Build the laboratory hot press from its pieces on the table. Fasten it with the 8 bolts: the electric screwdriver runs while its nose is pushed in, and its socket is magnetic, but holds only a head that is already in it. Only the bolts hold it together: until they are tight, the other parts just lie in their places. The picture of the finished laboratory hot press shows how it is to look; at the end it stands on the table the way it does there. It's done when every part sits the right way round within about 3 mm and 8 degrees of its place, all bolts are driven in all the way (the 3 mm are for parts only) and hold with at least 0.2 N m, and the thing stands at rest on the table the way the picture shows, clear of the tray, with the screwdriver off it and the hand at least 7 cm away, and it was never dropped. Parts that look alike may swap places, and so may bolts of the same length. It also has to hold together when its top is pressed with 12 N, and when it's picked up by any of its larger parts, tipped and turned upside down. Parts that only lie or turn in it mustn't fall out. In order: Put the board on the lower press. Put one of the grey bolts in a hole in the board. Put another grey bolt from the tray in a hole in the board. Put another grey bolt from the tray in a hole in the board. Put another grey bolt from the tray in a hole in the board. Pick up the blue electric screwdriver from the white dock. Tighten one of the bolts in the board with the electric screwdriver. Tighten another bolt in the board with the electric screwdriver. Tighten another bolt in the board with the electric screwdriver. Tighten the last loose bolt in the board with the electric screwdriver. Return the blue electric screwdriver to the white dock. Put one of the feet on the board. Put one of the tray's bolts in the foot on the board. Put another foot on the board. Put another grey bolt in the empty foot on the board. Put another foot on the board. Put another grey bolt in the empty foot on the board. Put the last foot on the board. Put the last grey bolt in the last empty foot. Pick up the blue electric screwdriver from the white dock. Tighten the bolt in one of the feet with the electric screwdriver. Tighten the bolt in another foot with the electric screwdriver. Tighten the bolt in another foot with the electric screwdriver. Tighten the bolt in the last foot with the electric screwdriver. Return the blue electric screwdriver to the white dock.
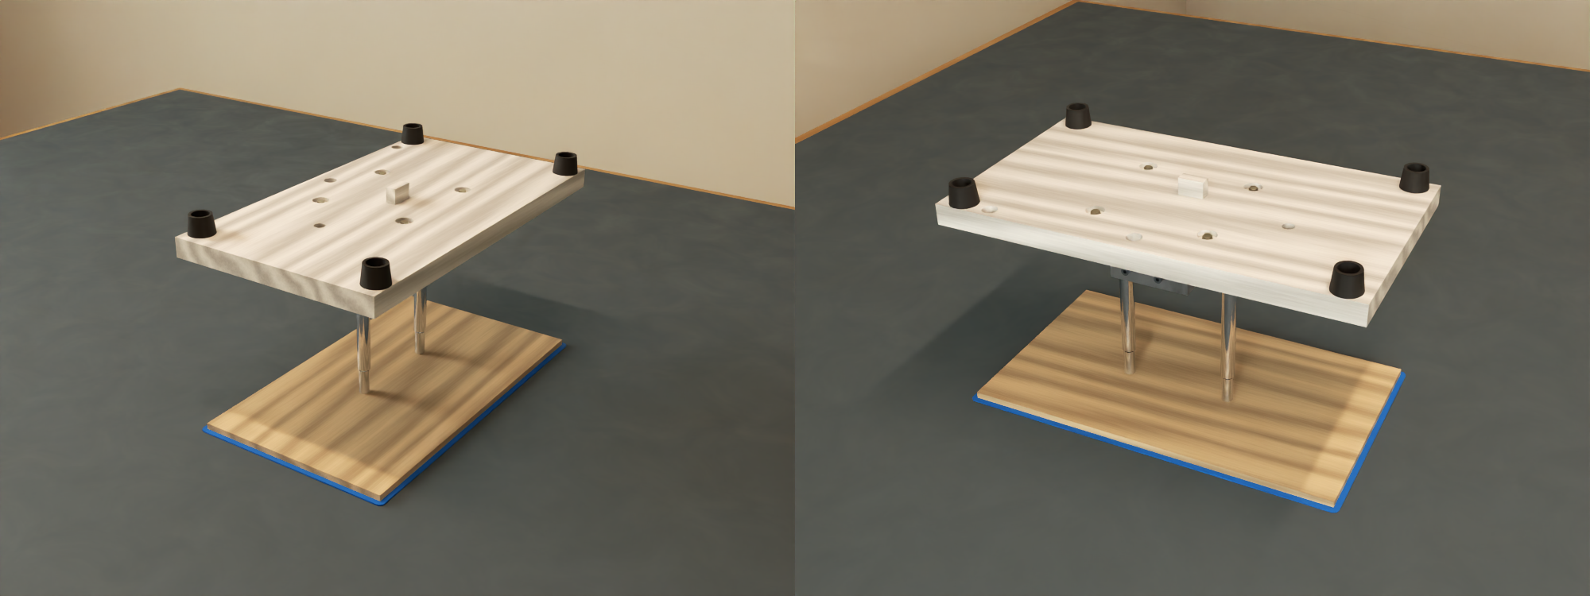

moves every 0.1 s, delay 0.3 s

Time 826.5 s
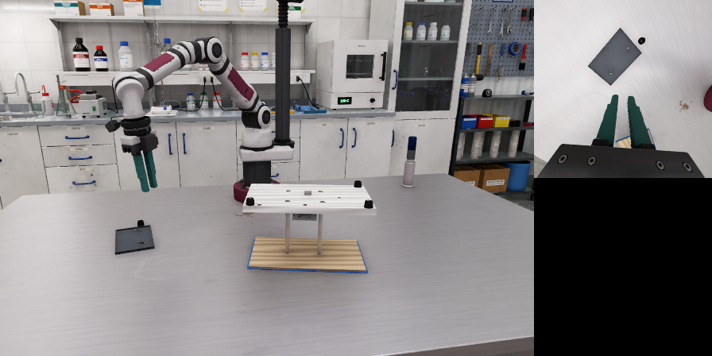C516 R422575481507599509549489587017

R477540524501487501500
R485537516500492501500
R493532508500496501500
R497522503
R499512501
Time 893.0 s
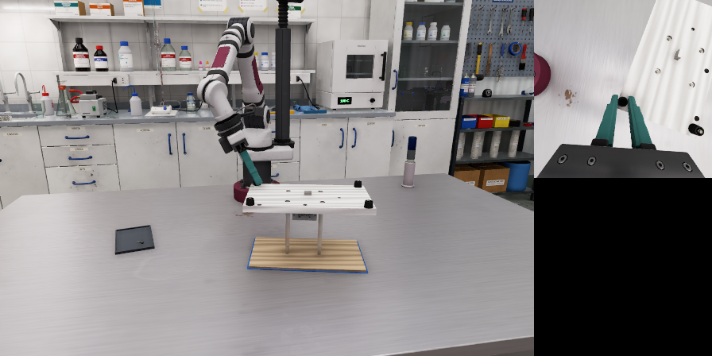C516 R493570483541591509519501402018

hold
hold
hold
hold
hold
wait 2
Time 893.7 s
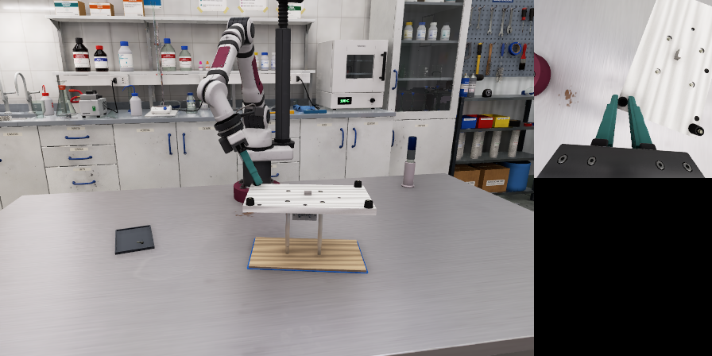C516 R493570483541591509519501402018

hold
hold
hold
hold
R500501500500500500515
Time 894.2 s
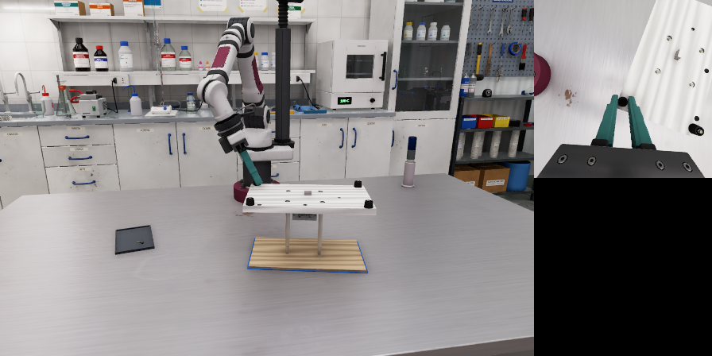C516 R493570483541591509519501402018

R500501500500500500509
hold
hold
hold
hold
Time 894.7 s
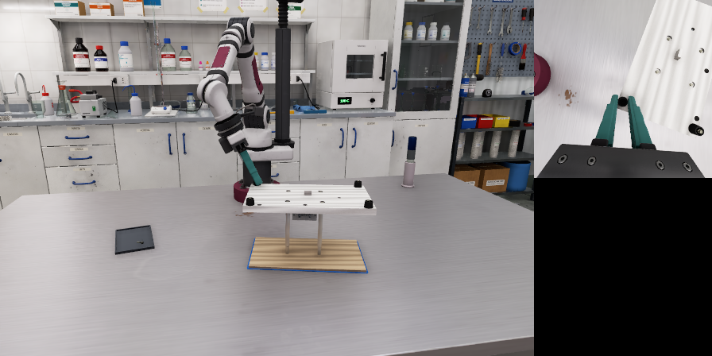C516 R493570483541591509519501402022

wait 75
R500499500
R500492500
R500483500
R496486499500501501500
R491494499501502502500
R480505498502504505500
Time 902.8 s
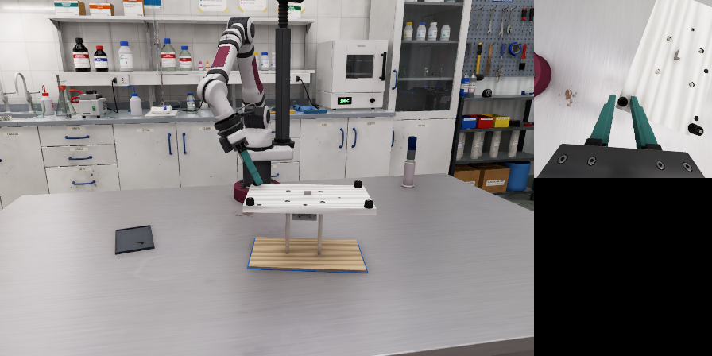C516 R493569483541591509519501402027

R468514497502507508500
R459519496503510510500
R454522496503511512490
R451522496502511513500
R450521496502512513500
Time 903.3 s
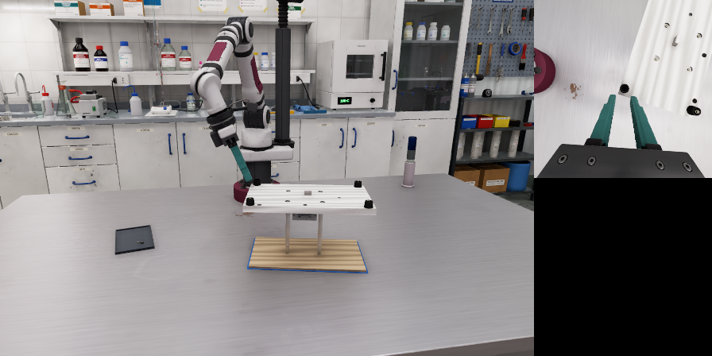C516 R482569482534594508511505401027

R450522496501512513500
R450523495501511513500
R451522495501511512500
R451522496500511512500
R450522496499511512500
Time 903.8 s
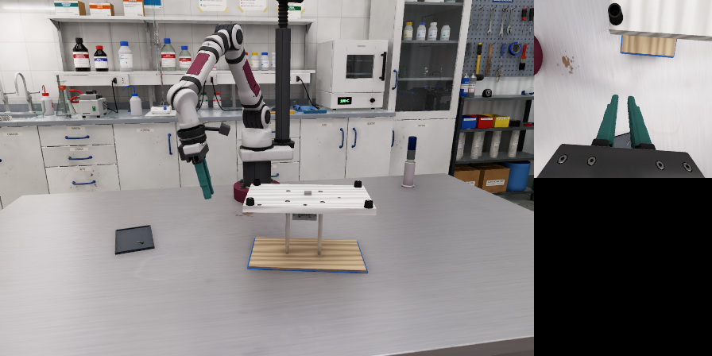C516 R456581480515599507487509401017

R450522495499510512500
R453520495499509511500
R456519496499509510500
R466518497499507508500
R479517498499504506500
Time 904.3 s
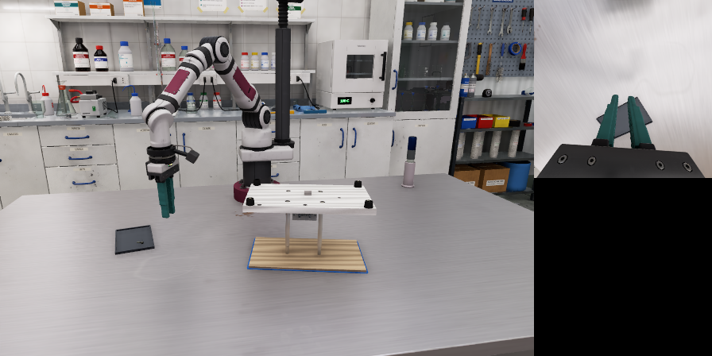C516 R432592479499600507468506405017

R490518499499502504500
R496518499
R499512500
hold
hold
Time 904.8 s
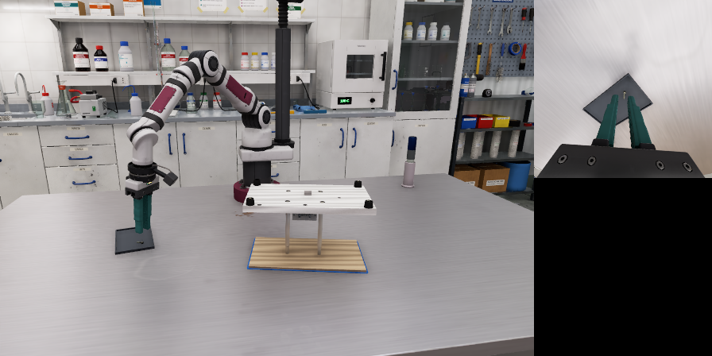C516 R417602477488599507458501409017

hold
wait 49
R500501500500500500495
R500502499
R500504498
R500508498
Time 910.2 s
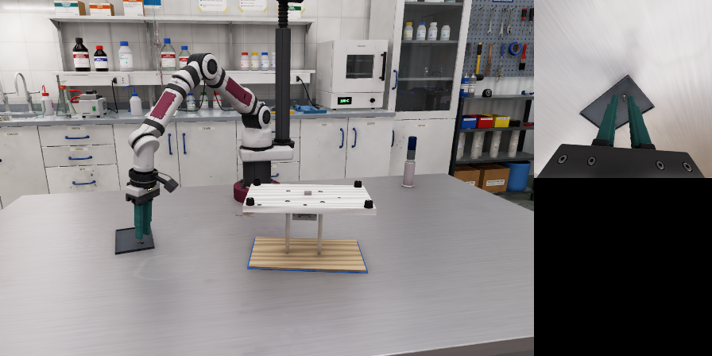C516 R417605477487599507458500409017

R500512499
R500511499
R500507499
R500503500
hold
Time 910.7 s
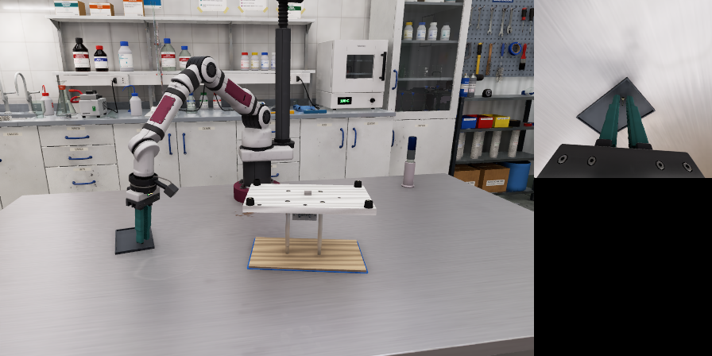C516 R417608477487599507458501409012

hold
R500501501500500500489
hold
hold
hold
hold
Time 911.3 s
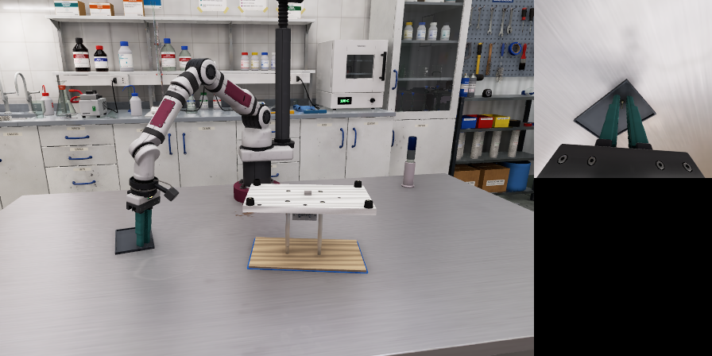C516 R417610477487599506458500409012

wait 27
R500500500
R500493500
R501484500
R504482501501500498500
R509484501503499495500
R518482501505499490500
R529480502507498485500
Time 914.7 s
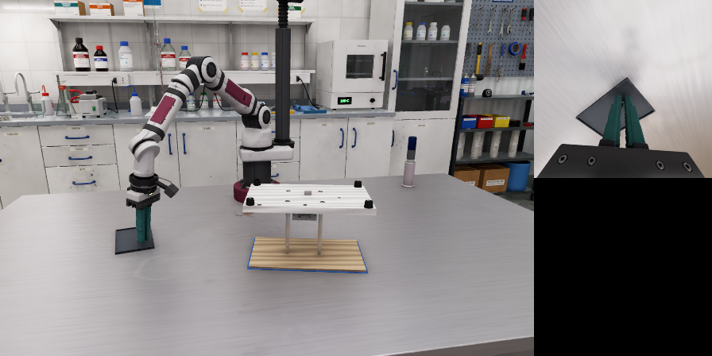C516 R417607477487599506458500409006

R537477503507497481500
R541474504506496477500
R543472504504496475500
R544473504502497474500
R544473504500497473500
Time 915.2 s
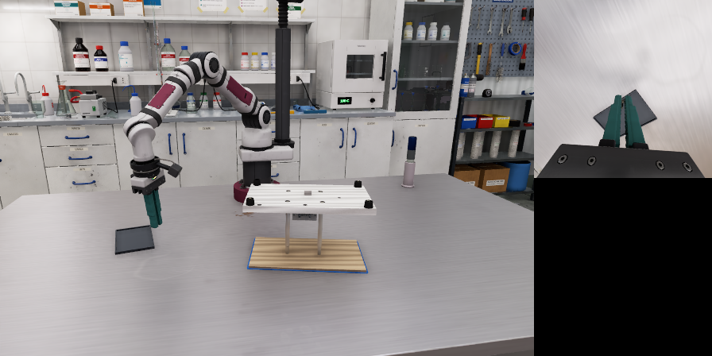C516 R429596478507599515462516409006

R544472504498498473500
R544473504496498473500
R544473504494499473500
R544473504492500473500
R543473505490502473500
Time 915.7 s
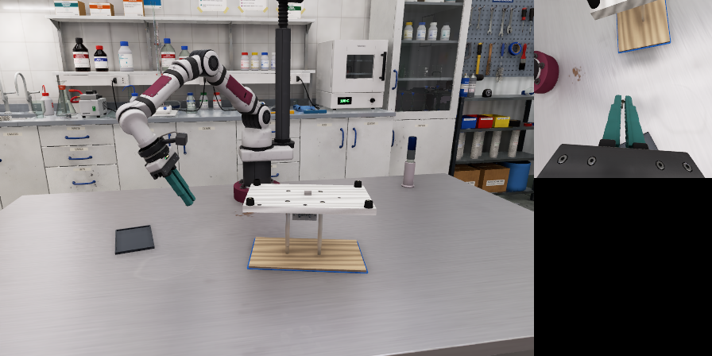C516 R455579480553583517481531407006

R542472504487503474500
R541472504486504475500
R540473504486505478500
R535477504486506481500
R526488503489505486500
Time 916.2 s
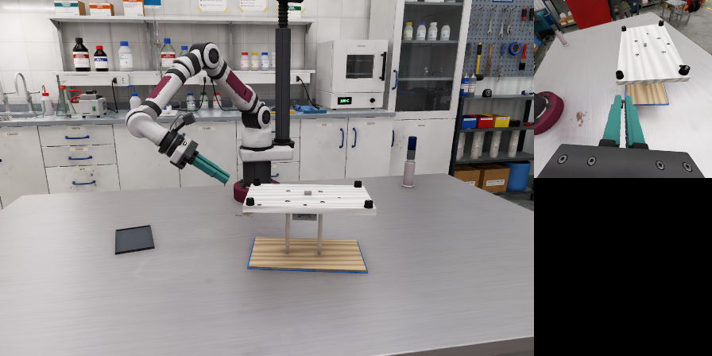C516 R476566482583555504491520402006

R516499502493503491500
R508508501497502495500
R503514500
R501511500500500500500
R500504500
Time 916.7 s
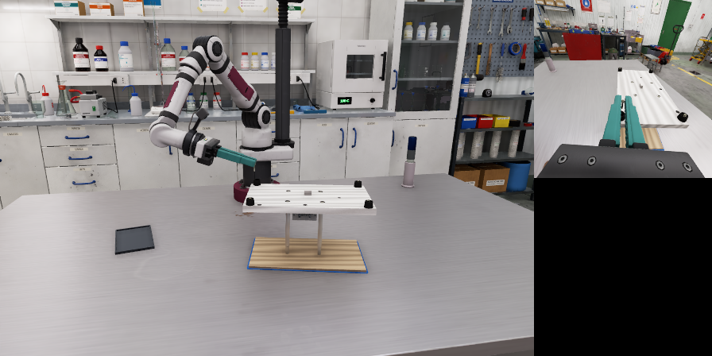C516 R492557483595527486486501401006

hold
hold
hold
hold
hold
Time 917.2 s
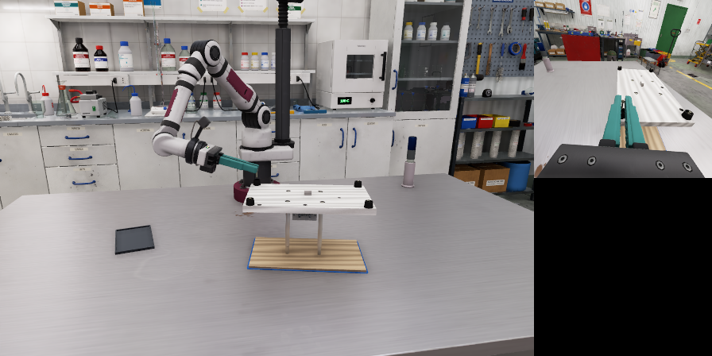C516 R493561483596525486485501401006

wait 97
R500502500
R500504500
R500504500
R500504500
R500504500
R500504500
R500503500
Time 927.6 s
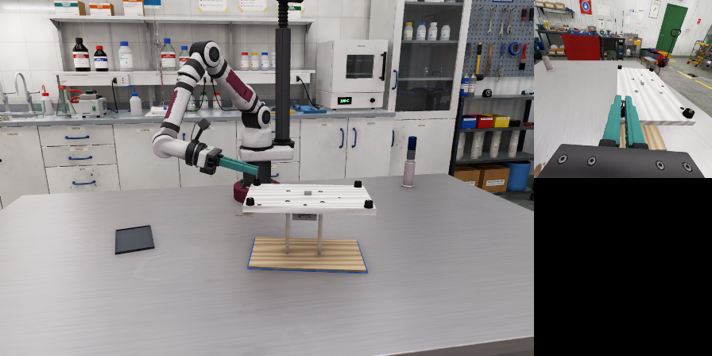C516 R493562483596525486485500401006

R500502500
R500502500
hold
R500501500
R500502500
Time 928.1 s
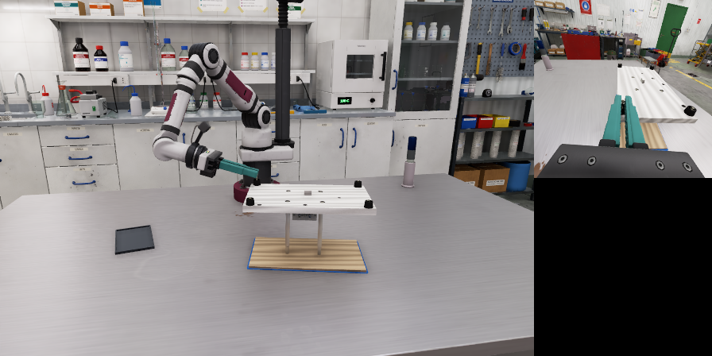C516 R493564483596525486485500401006

R500502500
R500502500
hold
hold
hold
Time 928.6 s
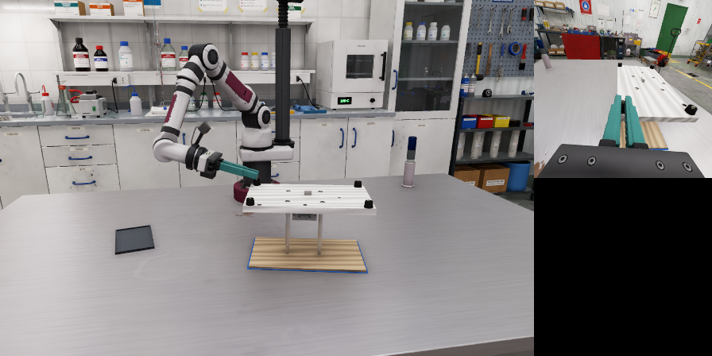C516 R493565483596525486485500401006

hold
hold
hold
hold
hold
hold
hold
hold
hold
hold
hold
hold
hold
hold
hold
hold
hold
hold
hold
hold
hold
hold
hold
hold
hold
R500500500500500500509
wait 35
R500500500500500500515
R500500500500500500508
hold
hold
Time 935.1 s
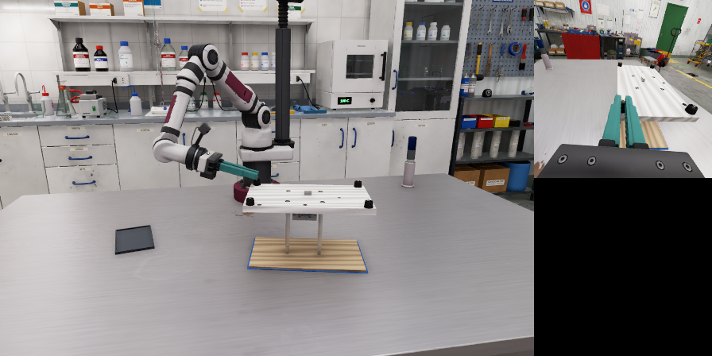C516 R493565483596525486485500401007

hold
hold
hold
hold
hold
hold
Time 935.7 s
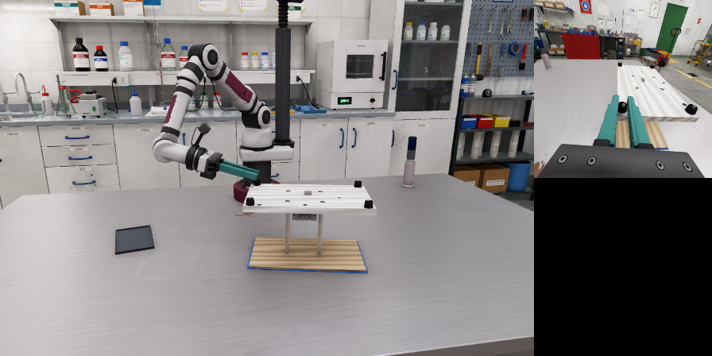C516 R493565483596525486485500401015

hold
hold
hold
hold
hold
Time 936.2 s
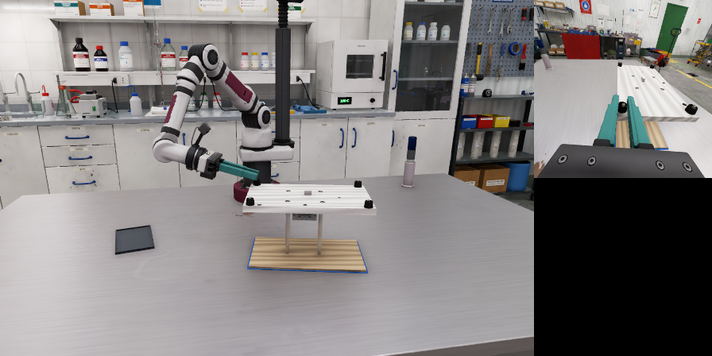C516 R493565483596525486485500401015

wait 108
R500495500
R500485500
R504482499500499501500
R510488497500497501500
R520495495501494501500
R533499492501490503500
R543500491501487504500
R549501493501486504500
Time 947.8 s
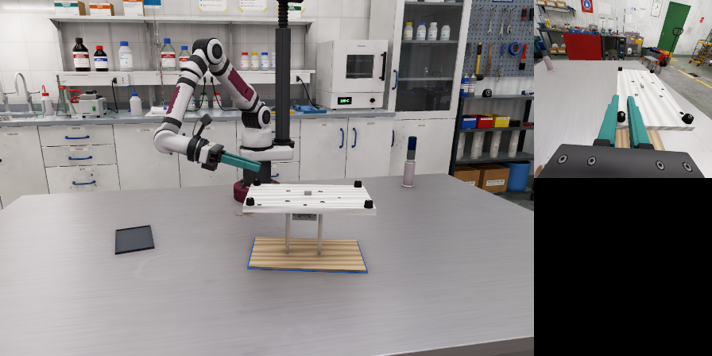C516 R495560482596527488487500401015

R551501496501487504535
R552501500500487505500
R553500503500487504500
R553500505500488504500
R552501507499488504500
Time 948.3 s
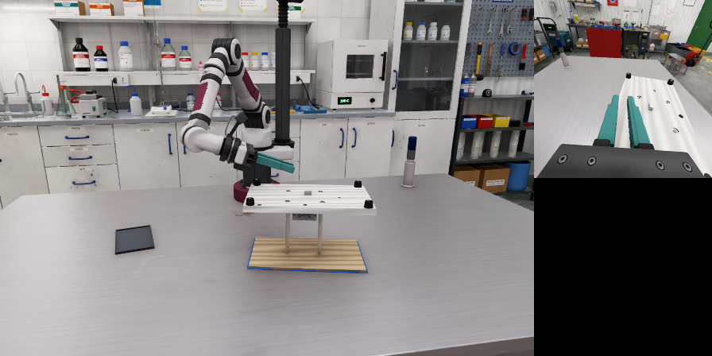C516 R518560479593534511511503401015

R552501510499488504500
R551500514499489503500
R550500517499489503500
R549500519498489502500
R548501522498489502500
